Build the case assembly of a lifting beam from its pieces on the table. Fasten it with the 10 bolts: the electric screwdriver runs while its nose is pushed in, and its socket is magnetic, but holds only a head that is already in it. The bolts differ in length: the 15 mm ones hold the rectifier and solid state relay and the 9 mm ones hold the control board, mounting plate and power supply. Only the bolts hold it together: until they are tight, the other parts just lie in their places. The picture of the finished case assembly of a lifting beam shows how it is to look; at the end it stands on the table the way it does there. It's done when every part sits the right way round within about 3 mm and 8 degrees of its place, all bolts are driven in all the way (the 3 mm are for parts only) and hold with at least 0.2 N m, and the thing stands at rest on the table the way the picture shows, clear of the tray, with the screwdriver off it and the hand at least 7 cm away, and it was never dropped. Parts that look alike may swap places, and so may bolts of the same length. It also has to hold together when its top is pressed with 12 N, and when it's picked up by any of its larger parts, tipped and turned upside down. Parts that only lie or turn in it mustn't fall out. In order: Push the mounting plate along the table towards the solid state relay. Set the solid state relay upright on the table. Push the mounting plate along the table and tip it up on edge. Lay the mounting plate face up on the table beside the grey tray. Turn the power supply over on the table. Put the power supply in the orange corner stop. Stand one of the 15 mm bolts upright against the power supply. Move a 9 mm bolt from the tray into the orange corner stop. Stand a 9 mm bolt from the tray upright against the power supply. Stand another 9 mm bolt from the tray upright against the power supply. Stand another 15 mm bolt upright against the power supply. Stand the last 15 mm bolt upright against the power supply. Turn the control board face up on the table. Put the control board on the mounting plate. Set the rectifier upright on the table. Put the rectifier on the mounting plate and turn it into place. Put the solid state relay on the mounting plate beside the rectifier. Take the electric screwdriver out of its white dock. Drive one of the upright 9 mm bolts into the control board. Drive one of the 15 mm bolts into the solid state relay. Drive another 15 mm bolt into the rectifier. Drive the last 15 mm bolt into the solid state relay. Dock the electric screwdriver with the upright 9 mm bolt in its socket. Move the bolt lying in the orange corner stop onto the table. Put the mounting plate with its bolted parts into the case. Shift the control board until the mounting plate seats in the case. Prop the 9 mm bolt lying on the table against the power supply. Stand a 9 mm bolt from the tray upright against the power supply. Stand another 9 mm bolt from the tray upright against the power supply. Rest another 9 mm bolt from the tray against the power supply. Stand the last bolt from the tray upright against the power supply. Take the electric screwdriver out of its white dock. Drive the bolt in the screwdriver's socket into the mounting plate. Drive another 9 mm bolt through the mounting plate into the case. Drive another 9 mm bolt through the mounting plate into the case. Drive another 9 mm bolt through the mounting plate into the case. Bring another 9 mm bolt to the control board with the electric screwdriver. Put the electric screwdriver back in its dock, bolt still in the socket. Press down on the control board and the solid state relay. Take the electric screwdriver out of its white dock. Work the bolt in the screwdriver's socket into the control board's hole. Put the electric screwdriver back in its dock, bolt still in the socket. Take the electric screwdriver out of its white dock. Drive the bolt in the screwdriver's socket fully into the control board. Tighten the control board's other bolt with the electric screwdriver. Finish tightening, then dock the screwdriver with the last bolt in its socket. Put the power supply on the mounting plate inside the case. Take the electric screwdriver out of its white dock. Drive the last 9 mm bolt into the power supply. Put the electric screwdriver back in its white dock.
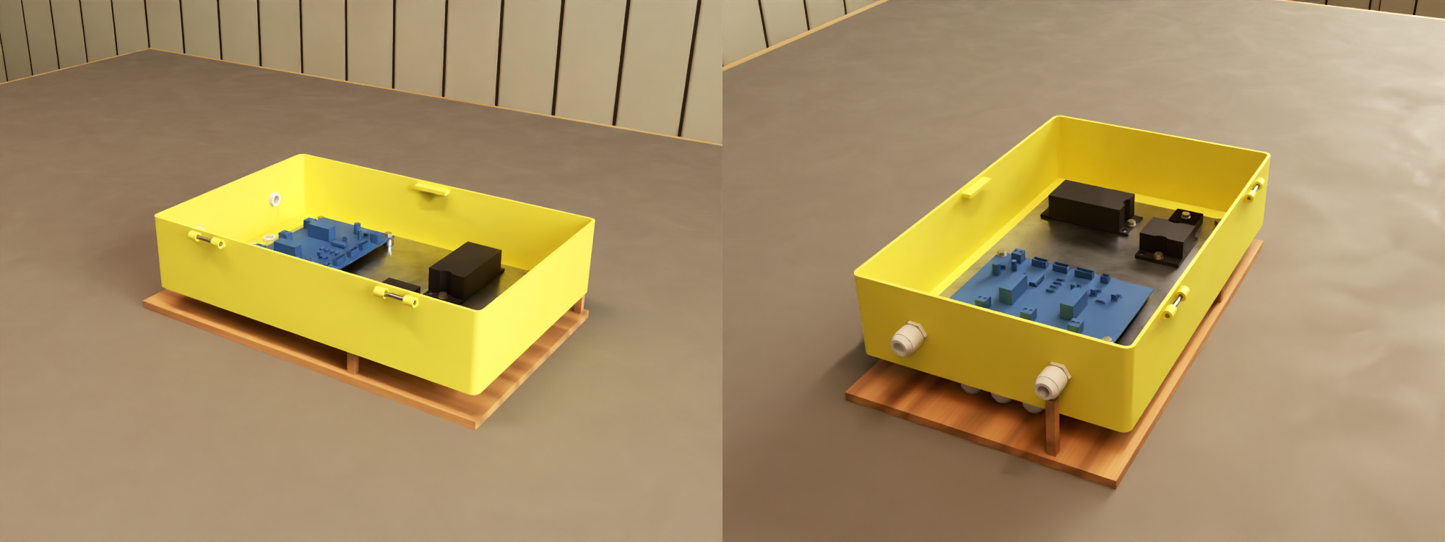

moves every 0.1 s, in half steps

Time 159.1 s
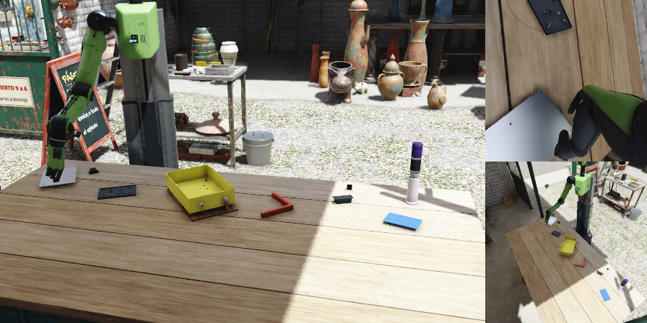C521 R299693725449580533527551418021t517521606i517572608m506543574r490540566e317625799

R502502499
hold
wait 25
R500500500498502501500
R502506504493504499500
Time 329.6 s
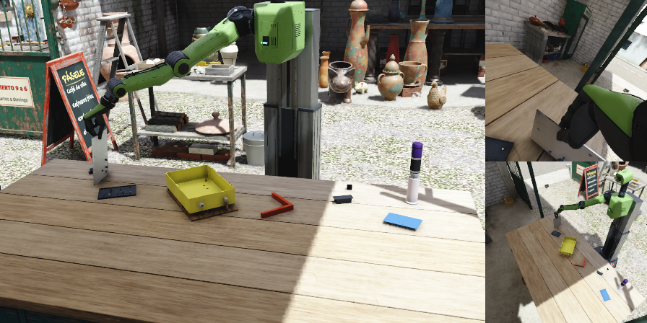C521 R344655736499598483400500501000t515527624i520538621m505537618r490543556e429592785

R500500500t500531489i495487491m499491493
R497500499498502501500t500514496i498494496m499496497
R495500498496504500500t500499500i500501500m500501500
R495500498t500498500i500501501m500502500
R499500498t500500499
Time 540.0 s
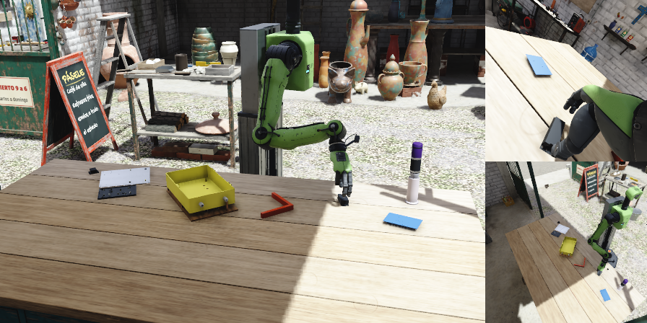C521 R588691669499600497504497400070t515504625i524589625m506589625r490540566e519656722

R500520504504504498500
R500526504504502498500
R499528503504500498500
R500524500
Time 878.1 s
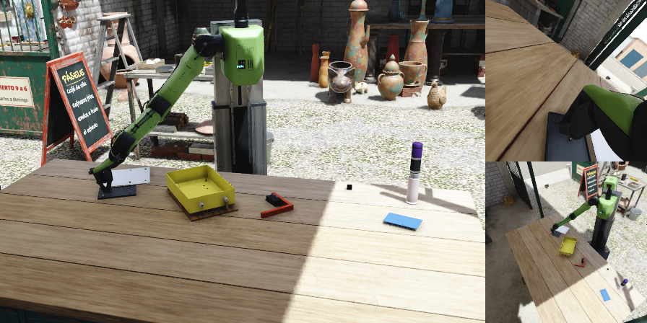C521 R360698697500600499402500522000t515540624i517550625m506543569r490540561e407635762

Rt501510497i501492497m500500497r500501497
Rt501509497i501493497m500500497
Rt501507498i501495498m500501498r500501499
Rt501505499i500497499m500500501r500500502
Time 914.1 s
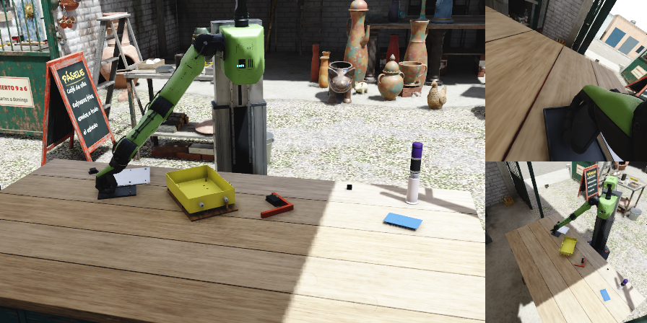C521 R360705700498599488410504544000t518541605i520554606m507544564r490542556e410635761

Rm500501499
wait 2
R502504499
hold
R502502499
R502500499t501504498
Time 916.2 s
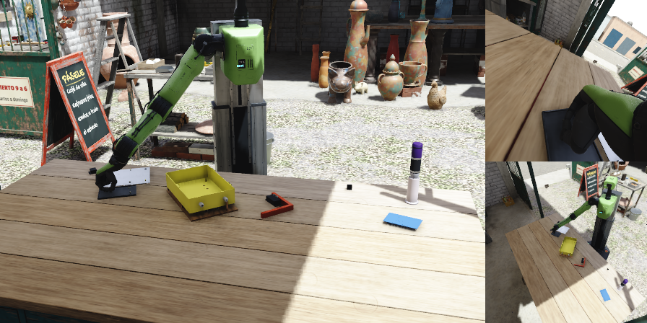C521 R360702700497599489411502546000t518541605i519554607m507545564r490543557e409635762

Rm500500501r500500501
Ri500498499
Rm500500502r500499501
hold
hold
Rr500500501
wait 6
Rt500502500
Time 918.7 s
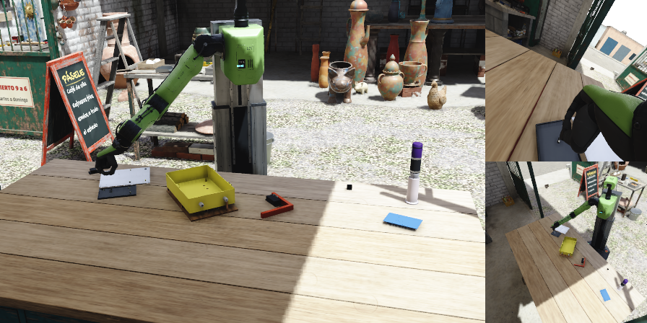C521 R362682699488599490410494543000t518541606i519554607m507544566r490542559e403634767

R548436508493486512500
R557452517494486510500
R563466526493484508500
R563478530494486505500
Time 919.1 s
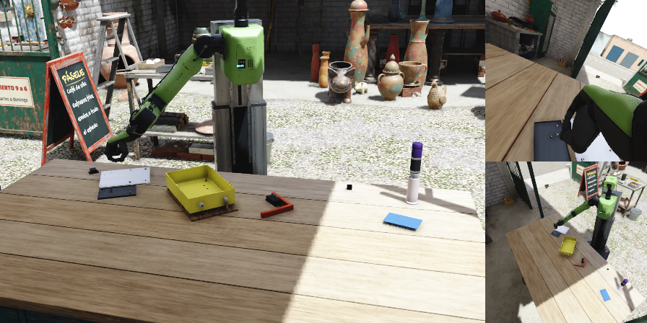C521 R373671702482597483407489534000t518541606i519554607m507544566r490542559e400635776

R559486532495486504500
R549494530496488502500
R541498525498490501500
R526500517
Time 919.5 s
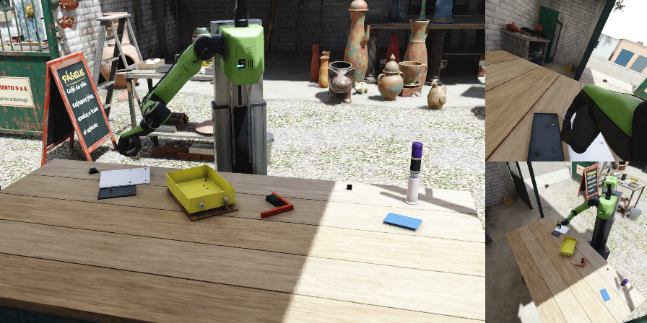C521 R383669709481596478404487527000t518541606i519554607m507544566r490542559e398637784

hold
R504502500
hold
hold
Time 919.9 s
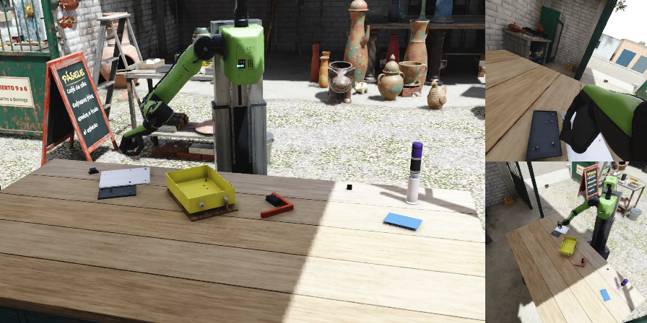C521 R385669710482596478404488526000t518541606i519554607m507544566r490542559e398637785

hold
R501500497500498500500 B500500503
R506498493499498498500 B500500511
R514496487498494496500 B500500522
R524496480499490494500 B500500533
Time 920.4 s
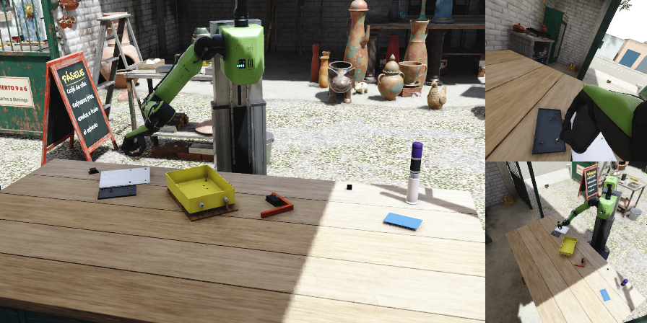C521 R389669705484596477403489521000t518541606i519554607m507544566r490542559e400638781

R530496475499488494500 B500500543
R530494475498488492500 B500500552
R529494477499490494500 B500500560
R529496482499490494500 B500500567
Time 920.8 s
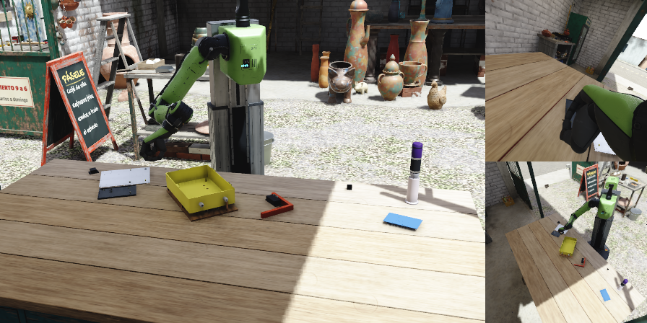C521 R414668688494596474400494499000t518541606i519554607m507544566r490542559e411640766

R530496484499490494500 B500500573
R527496487499492494500 B500500578
R523498492500492496500 B500500581
R517498494501494497500 B500500584
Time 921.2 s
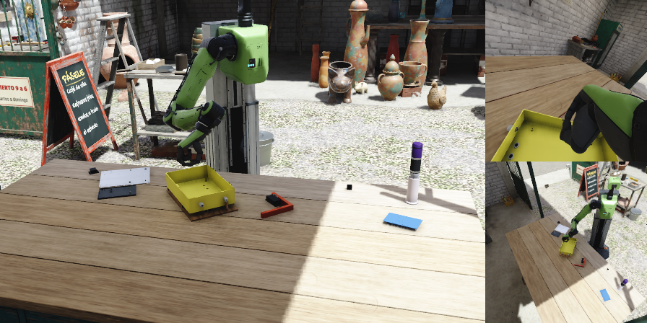C521 R453667671505597475404498471000t518541606i519554607m507544566r490542559e430641748

R514498496499496498500 B500500585
R509498500499498498500 B500500585
B500500582
R496500502 B500500579
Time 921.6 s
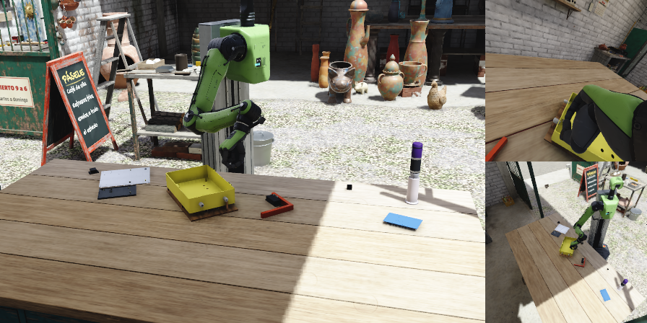C521 R494667666513596477415499447000t518541606i519554607m507544566r490542559e453642734

R491502500498502501500 B500500574
R485502501499504503500 B500500569
R480500500499506503500 B500500561
R477500498497508504500 B500500553
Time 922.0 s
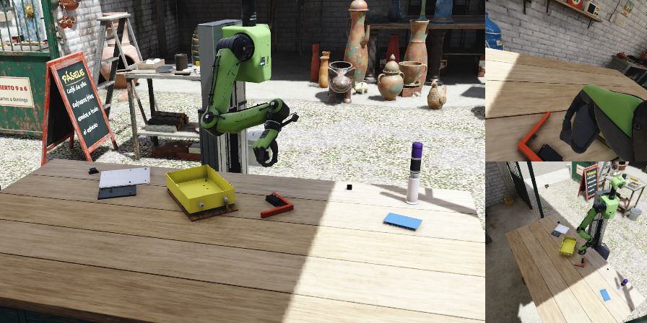C521 R524667668515597479425497433000t518541606i519554607m507544566r490542559e470641727

R471502496497510504500 B500500544
R467504496497510504500 B500500535
R463504493496510506500 B500500524
R461504492496512506500 B500500513
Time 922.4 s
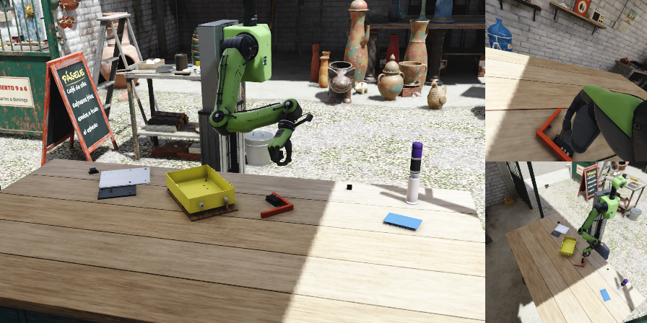C521 R534668670513596477428493431000t518541606i519554607m507544566r490542559e477639724

R461504492495512504500
R466506494495510504500
R473504495497508504500
R486502498
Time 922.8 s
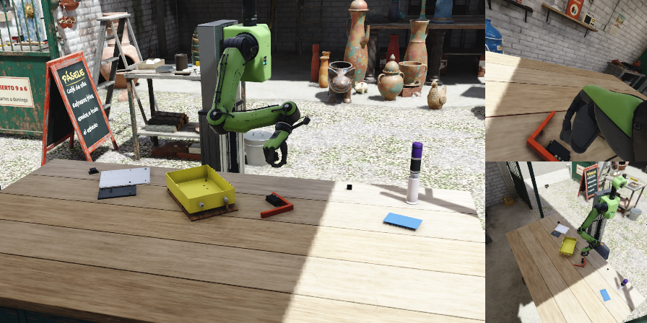C521 R528669669508596473424489436000t518541606i519554607m507544566r490542559e474638724

R493500499498502501500
hold
hold
hold
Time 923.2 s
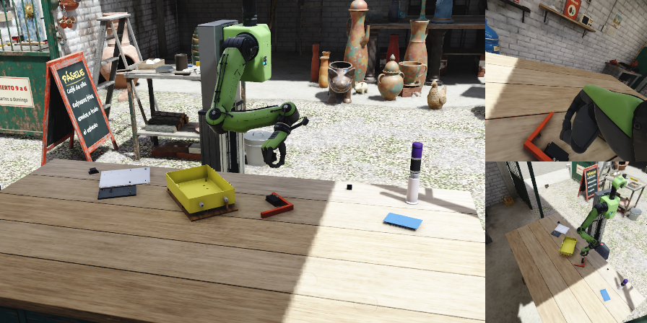C521 R527669669507596472423488437000t518541606i519554607m507544566r490542559e474637723

hold
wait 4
R505510502504502500500
R512526503511504499500
R514546502519510502500
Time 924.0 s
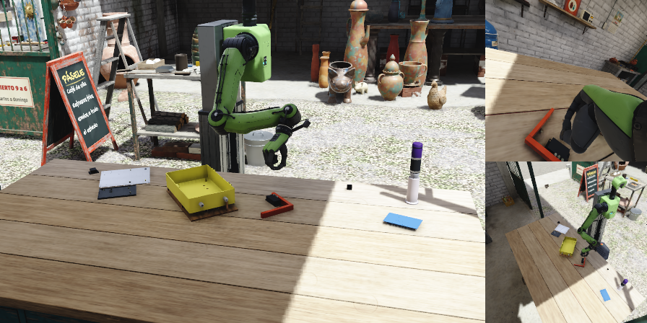C521 R528673669507597477422491438000t518541606i519554607m507544566r490542559e476639724

R508562503522514505500
R503568501525518506500i501497498
R500566500526520508500
R502560499522518505500
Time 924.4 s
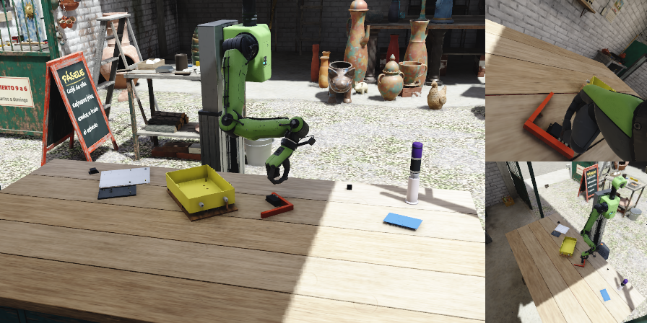C521 R529686670500600495415497448000t518541606i519554607m507545566r490542559e487643727

R502558499514512502500
R500552500509506500500
R498540501504502498500
R498530501501500497500
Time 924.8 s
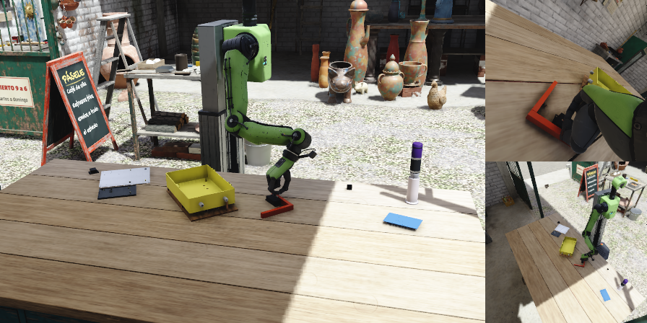C521 R529696670500600500413500451000t518541606i519554607m507545566r490542559e492644728

R500522500
R500516500
hold
R501502502500500500500
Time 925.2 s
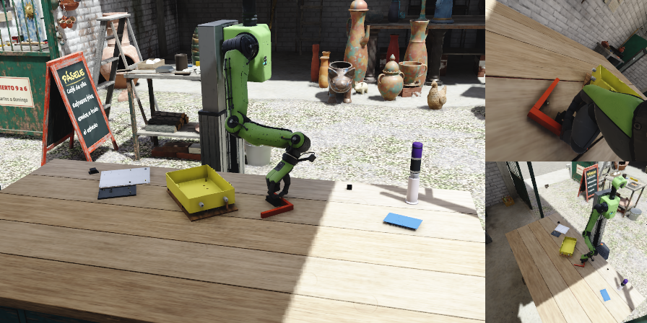C521 R529699670501600501413501451000t518541606i519554607m507545566r490542559e492645729

Rt501501499
hold
hold
hold
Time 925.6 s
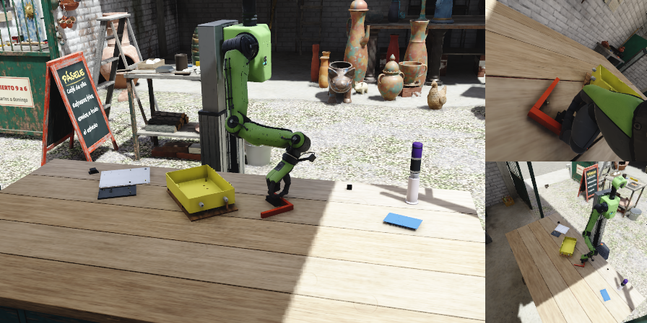C521 R529699670501600501413501451000t519541606i519554607m507545566r490542559e492645729

hold
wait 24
R503504501
R504506503502500499500
R504506503
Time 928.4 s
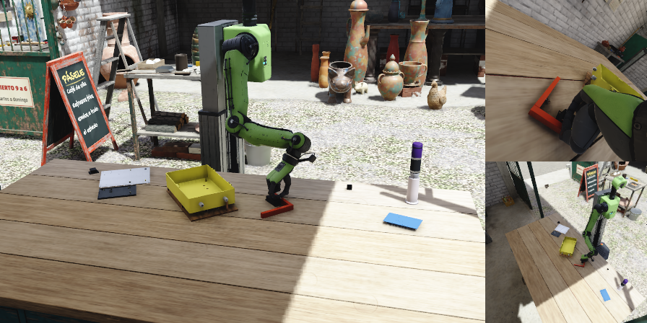C521 R529700670501600501413502451000t519541606i519554607m507545566r490542559e493645729

R501504502
hold
R500502500
hold
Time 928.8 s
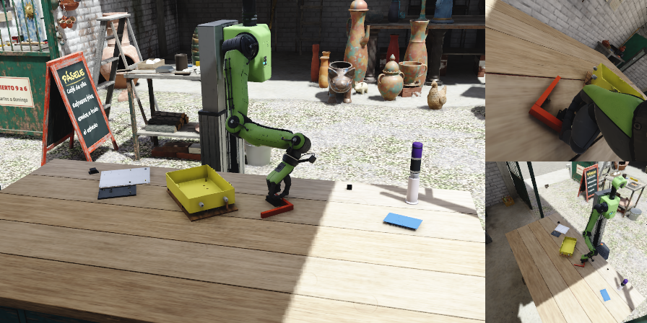C521 R529701671502600502413502451000t519541606i519554607m507545566r490542559e493645729

R500500500
hold
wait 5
Rt500502500
hold
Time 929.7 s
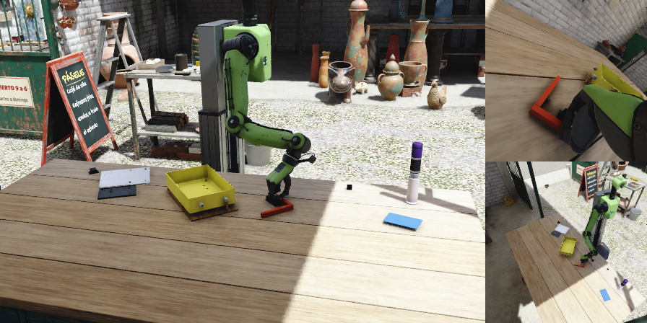C521 R529700671501600501413502451000t518541606i519554607m507545566r490542559e493645729

Rt500501500i500498499
Ri500499500
Rt500499500i500501500
hold
